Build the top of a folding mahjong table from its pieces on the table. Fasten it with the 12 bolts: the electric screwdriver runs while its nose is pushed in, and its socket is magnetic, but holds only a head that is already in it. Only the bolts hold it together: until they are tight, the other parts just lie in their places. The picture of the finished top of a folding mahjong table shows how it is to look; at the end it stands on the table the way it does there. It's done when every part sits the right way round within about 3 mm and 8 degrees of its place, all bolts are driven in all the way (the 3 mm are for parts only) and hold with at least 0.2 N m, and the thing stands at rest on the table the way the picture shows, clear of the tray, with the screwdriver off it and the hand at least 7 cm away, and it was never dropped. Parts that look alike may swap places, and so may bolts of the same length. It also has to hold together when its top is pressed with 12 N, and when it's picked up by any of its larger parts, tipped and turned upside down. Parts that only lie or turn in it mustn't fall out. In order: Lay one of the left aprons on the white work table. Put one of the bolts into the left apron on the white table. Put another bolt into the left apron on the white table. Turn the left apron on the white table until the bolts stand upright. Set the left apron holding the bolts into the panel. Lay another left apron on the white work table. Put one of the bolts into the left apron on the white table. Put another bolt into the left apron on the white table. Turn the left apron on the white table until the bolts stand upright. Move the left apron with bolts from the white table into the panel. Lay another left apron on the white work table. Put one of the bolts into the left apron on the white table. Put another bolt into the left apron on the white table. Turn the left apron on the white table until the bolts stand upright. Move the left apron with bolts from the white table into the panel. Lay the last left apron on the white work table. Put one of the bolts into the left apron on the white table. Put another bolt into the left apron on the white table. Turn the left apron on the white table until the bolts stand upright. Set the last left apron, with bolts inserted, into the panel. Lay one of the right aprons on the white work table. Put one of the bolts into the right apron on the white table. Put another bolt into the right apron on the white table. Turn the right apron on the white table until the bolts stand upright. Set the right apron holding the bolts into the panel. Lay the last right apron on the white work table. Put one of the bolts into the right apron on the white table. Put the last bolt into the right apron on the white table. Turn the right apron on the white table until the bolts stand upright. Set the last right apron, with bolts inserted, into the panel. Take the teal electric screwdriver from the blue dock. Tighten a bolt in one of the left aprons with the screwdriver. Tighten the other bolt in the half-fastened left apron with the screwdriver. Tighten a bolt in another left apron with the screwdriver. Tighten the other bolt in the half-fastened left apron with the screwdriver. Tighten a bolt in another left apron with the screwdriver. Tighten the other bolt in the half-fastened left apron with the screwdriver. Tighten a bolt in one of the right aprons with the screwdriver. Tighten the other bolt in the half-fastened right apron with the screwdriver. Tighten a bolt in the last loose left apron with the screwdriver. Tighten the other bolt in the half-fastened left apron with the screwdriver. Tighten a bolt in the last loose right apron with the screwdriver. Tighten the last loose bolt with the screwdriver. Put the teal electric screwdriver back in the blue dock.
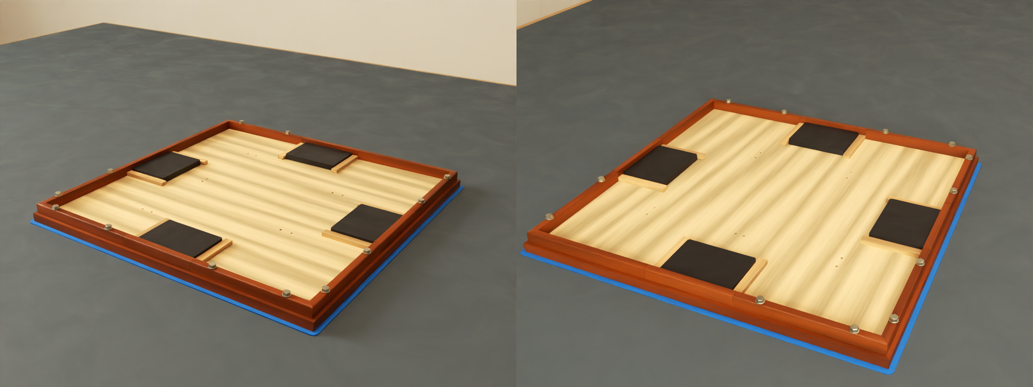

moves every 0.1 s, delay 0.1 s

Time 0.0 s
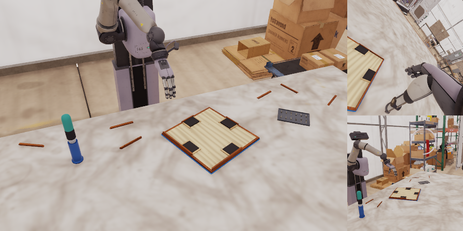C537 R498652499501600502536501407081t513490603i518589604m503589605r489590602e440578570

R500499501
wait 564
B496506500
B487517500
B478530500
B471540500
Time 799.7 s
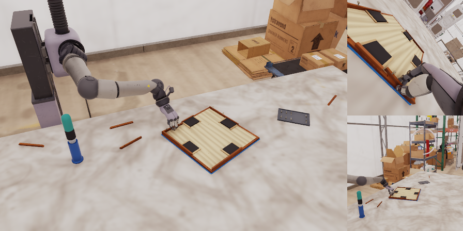C537 R501717521502600503563501423007t512529605i520548607m505550606r492534555e420654503

Ri500504500
Ri500504500
Ri501504500
Ri501504500
Ri501504500
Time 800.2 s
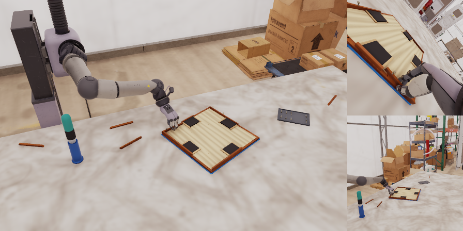C537 R501717521502600503563501423007t512529605i520548607m505550606r492534555e420654503

Ri501504500
Ri501504500
Ri501504500
Ri500504500
Ri500504500
Ri501504500
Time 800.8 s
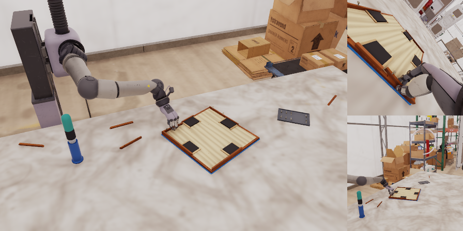C537 R501717521502600503563501423007t512529605i520548607m505550606r492534555e420654503

Ri501504500
Ri501504500
Ri501504500
Ri501504500
Ri501504500
Ri500504500
Ri500504500
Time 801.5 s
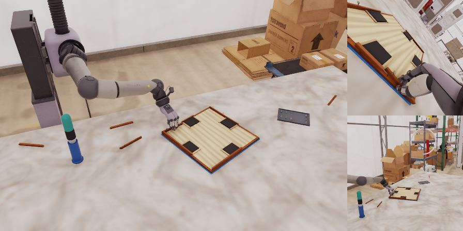C537 R501717521502600503563501423007t512529605i520548607m505550606r492534555e420654503

Ri500504500
Ri501504500
Ri501504500
Ri501504500
Ri501504500
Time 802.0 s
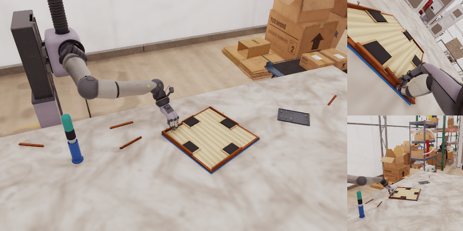C537 R501717521502600503563501423007t512529605i520548607m505550606r492534555e420654503

Ri501504500
Ri501504500
Ri501504500
Ri501504500
Ri500504500
Ri500504500
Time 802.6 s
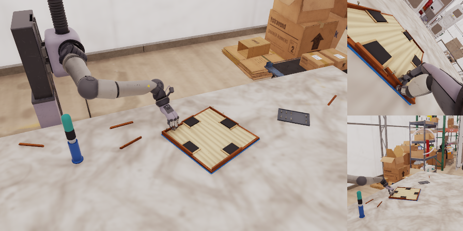C537 R501717521502600503563501423007t512529605i520548607m505550606r492534555e420654503

Ri501504500
Ri501504500
Ri501504500
Ri501504500
Ri501504500
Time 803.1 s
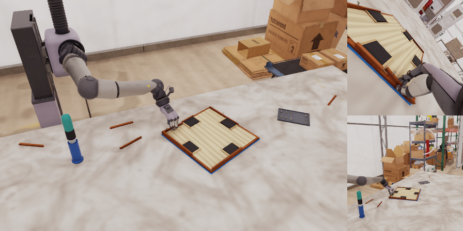C537 R501717521502600503563501423007t512529605i520548607m505550606r492534555e420654503

Ri501504500
Ri500504500
Ri500504500
Ri501504500
Ri501504500
Ri501504500
Ri501504500
Ri501504500
